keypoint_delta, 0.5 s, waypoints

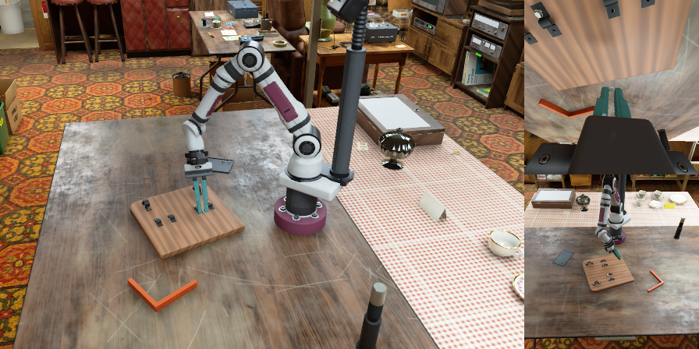R -152 835 1152, 13 88 -46, 98 -4 20, 8. Camera 932, 2 52 85, 100 -3 0

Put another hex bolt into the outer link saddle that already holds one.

R437499462473528621454530627
